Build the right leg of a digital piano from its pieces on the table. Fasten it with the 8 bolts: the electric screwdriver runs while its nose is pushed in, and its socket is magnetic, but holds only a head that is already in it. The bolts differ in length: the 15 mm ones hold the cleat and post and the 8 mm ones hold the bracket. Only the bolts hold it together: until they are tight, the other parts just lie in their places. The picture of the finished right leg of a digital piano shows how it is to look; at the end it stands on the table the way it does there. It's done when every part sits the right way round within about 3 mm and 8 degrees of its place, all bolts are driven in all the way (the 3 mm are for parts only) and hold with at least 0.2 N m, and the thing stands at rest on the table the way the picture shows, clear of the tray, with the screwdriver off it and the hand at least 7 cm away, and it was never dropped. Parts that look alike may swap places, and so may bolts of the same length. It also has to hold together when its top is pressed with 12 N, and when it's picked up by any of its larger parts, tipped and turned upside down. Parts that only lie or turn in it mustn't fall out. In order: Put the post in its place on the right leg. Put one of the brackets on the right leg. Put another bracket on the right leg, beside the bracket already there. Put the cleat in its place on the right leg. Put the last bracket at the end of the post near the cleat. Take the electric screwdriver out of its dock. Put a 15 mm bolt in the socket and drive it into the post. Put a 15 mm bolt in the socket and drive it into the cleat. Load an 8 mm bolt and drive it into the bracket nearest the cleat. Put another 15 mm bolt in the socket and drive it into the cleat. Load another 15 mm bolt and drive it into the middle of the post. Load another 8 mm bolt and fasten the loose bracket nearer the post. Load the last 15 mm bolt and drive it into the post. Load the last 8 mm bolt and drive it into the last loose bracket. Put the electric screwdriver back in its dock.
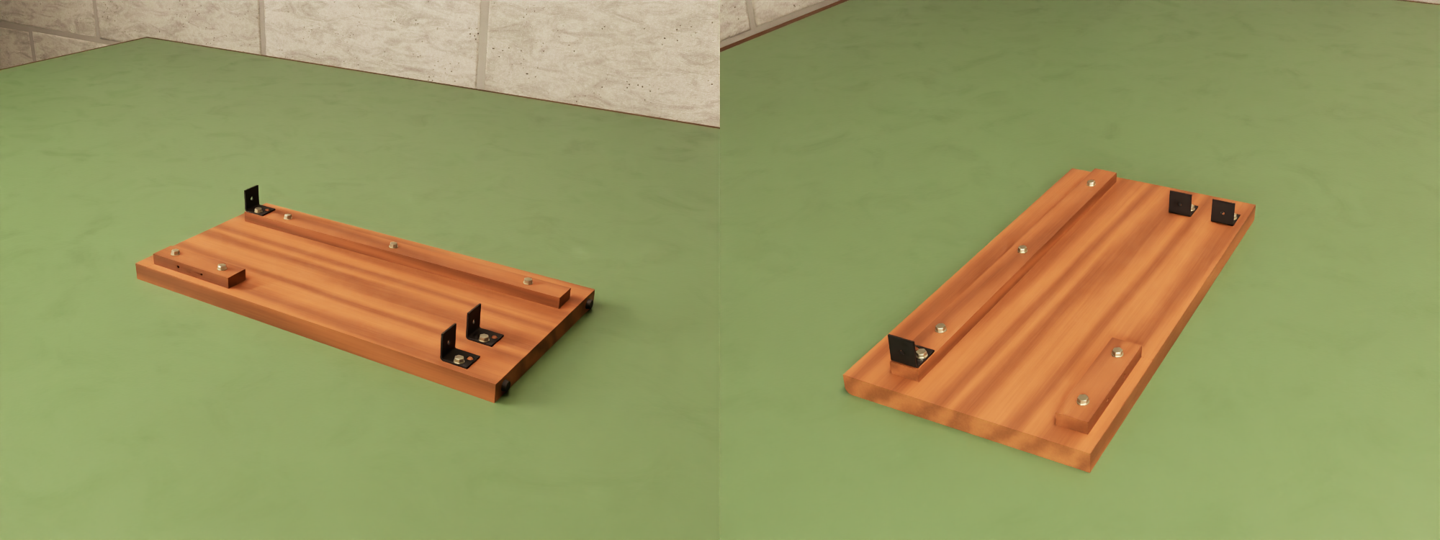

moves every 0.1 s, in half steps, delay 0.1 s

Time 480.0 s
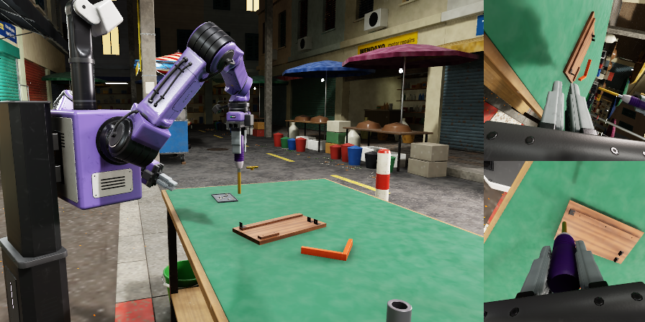C509 R500542551500600500537500593032e484470470 L437581600585545474543411486009e328501625

hold
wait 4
R500498496 L502500498 B500500494
R504498486500504502500 L510500494500504500500 B500500483
R512498468502508502500 L524500486500508500500 B500500468
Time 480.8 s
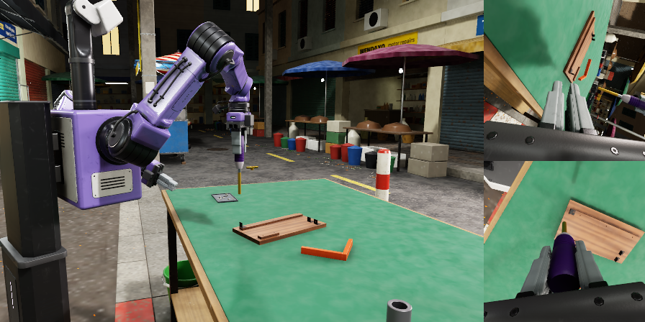C509 R500542548500600500539500592032e483470468 L439581599585545472543411485009e330502627

R517498450502512502500 L538500473500512500500 B500500454
R519500436500514500500 L545498463500514500500 B500500441
R515498434500514500500e493510442 L545498461500514500500 B500500432
R509498440500514500500 L537498463500514500500 B500500426
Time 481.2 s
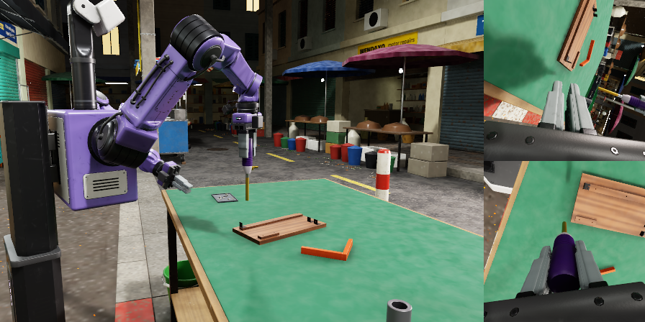C509 R507542520500600501559499581032e474471444 L459582583576545454538411475009e360501634

R503498452500512500500 L528498470500512500500 B500500423
R499498464 L518498476 B500500422
R498498478498504500500 L510498486500504500500e524494494 B500500424
R498496496 L500500498 B500500430
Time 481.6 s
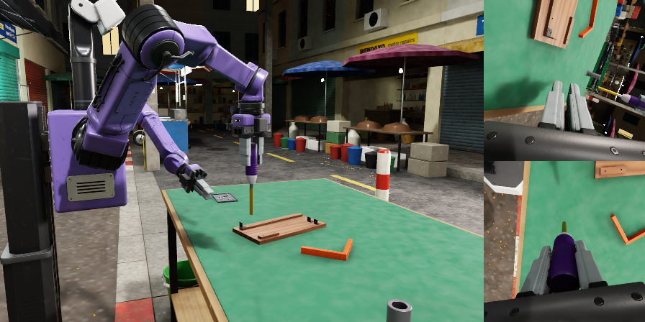C509 R508542489500600501577499564032e461472424 L476581562562546436531411467009e388499634

R498498512500498500500 L494500510500498500500 B500500439
R502498528500494500500 L488500522500494500500 B500500450
R509498542500490500500 L483500534500490500500 B500500463
R513496556498488500500 L479498544500488498500 B500500477
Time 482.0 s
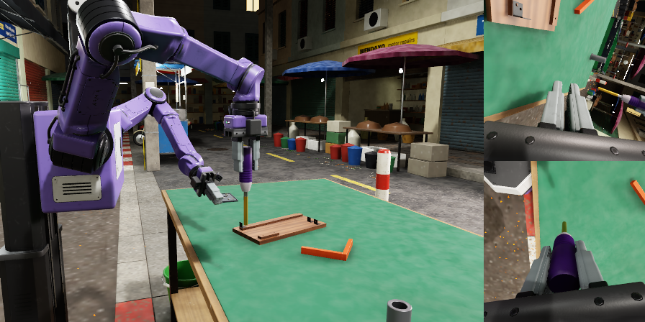C509 R503543469500600501586499551032e446472412 L483581547552546428526411462009e411499631

R515498566500486500500e535496545 L477500552498486500500
R515498568500486498500 L477500554498484500500
R513498558500486498500 L479500546500486500500
R509496540 L484500530500490500500
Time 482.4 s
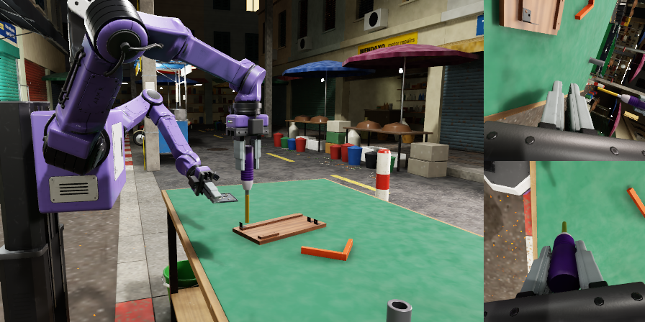C509 R505542478500600500583500556032e448470418 L480581554557545431528411465009e403501635

R504498522502494500500 L490500516
hold
L498500502
R500498500500500500500
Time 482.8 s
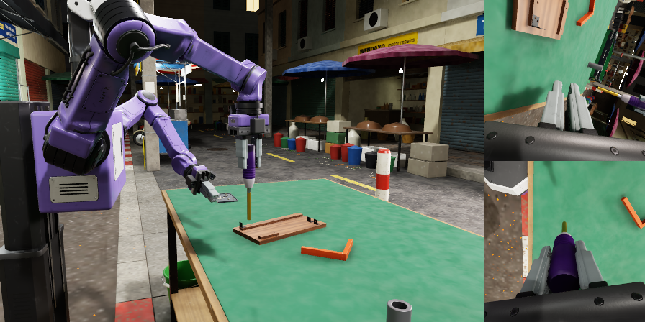C509 R506542480500600501581499559032e450470420 L479581556558545432529411465009e400501635

hold
hold
hold
hold
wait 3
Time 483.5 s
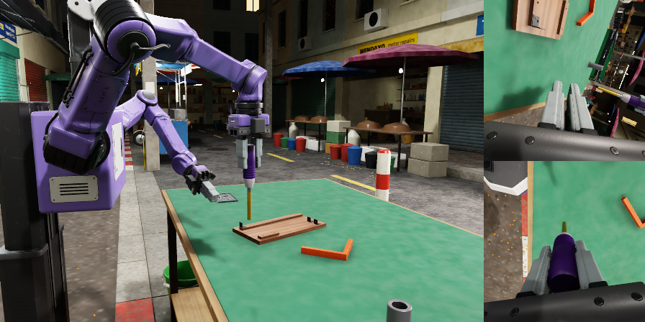C509 R506542480500600501581499559032e450470421 L479581556558545432529411465009e400501635

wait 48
L500500500500500500503
R498500510502500500500 L500502510506504498503
R498504522506500502500 L500504522514508494496
R497508550512500502500 L503510552530518486500
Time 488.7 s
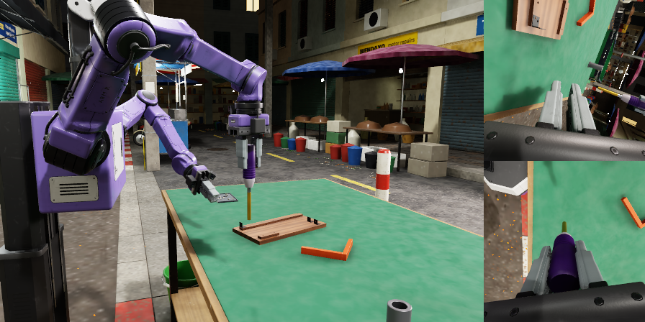C509 R506542481500600501581499559032e450470421 L479582556558546432528411463007e401499634

R497512576518500504500 L505516582548528477500
R496516602526500504500e536514529 L510522610562538471500
R496522618530500506500 L512526626572548469500
R494524630534500505500 L514526636576556469500
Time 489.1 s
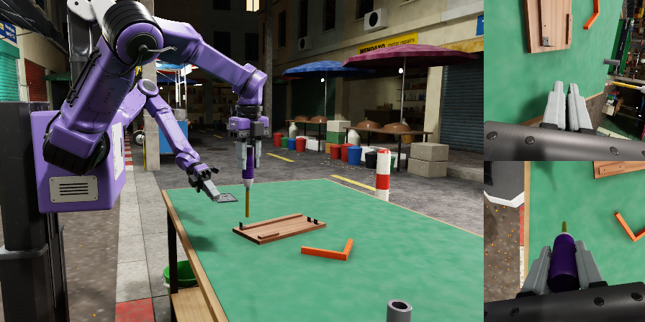C509 R506544491498600509581496558032e453471425 L480584567554554436513419442007e404489629

R492522636534500505500e547528543 L514526640576562471500
R494518638534500505500 L516524642574566473500
R496516640534500505500 L516524644572568477500
R498518640536500507500 L514524644568572479500
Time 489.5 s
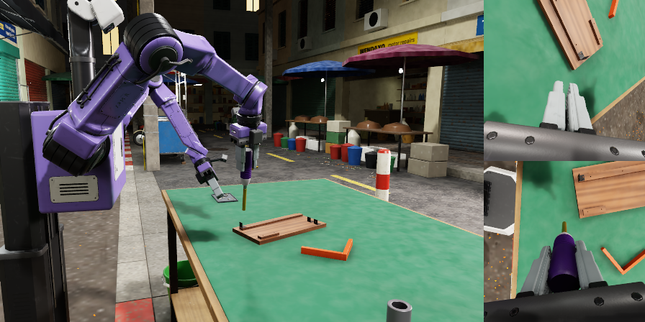C509 R504549516494595529581487557032e462476434 L482588592544573448472456415007e412478617

R496520640536500507500e549544555 L512524646566576483500
R492520640536500507500 L508526644564578485500
R490518642534500505500 L508528640562582489500
R490516636534500505500e539552561 L508526640558584493500
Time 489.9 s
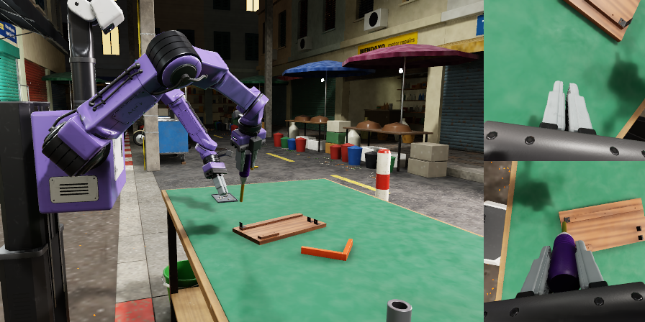C509 R503553539490588547582480554032e470483444 L484593616533586461434491425007e420480614

R492514626530500504500 L510524642554586497500
R497512598526500504500 L510524644550588499500
R501508568518500504500 L510524642548590503500
R501502538512502502500 L508526642544590507500
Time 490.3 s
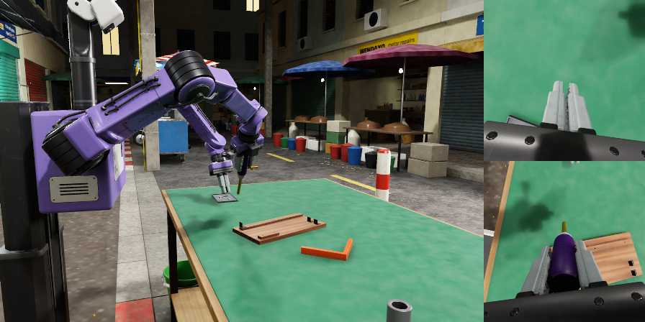C509 R502555557488580559582475551032e474489452 L485596636520594474409509460007e425486615

R498500518 L510524642542590511500
L508528630536582513500
L506532612528570514500
L503534580520550510500
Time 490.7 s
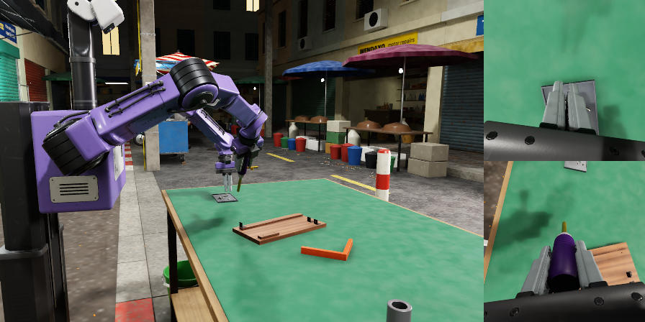C509 R502556562488577563583473549032e475492454 L486601662504600492402506517007e433502619

L503532550512530506500
L502522522506516502500
L500512508
hold
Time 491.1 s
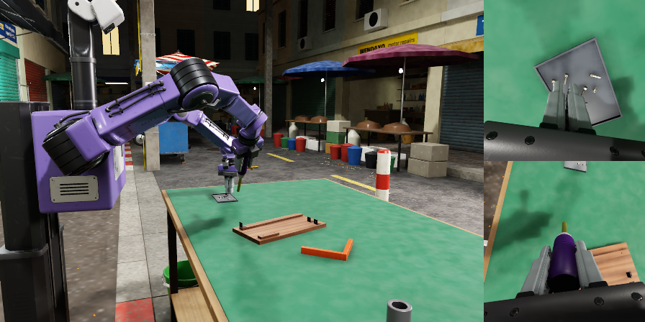C509 R502556562488577563583473549032e475492454 L486606671500600499406500535007e435509620

hold
hold
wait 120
L500498500500498500515
L498500500500482500500
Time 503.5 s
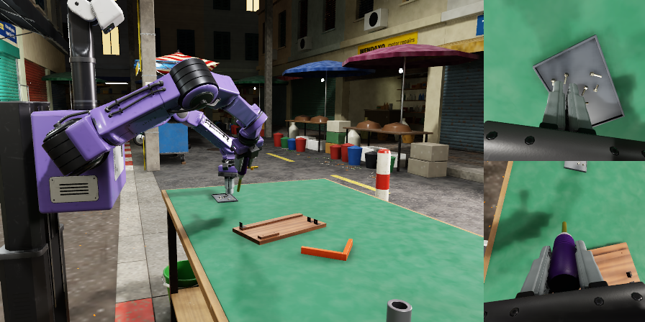C509 R502556562488577563583473549032e475492454 L486606671500600499407500536021e435509620

L498502500500460500500
L496504498500428500500
L492506496500400500500
L492508494500380500500
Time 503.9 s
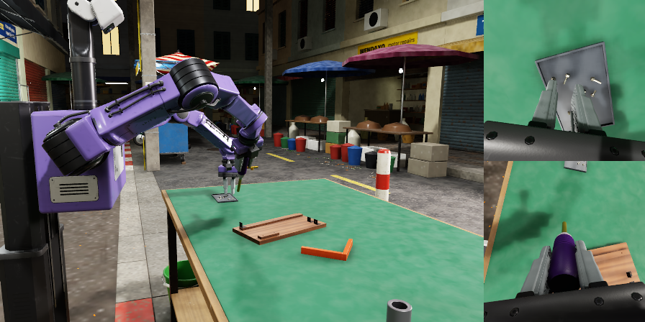C509 R502556562488577563583473549032e475492454 L486607671500600499400500503022e436509619

L490508496500372500500
L492508496500370500500
L490508496500370500500
L490508496500382500500
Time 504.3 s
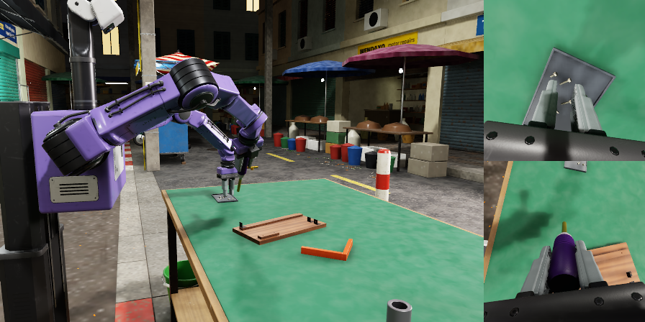C509 R502556562488577563583473549032e475492454 L485608670501600499424500435022e439509616

L490508498500398502500
L494510498500430500500
L498514498500460500500
L498514500
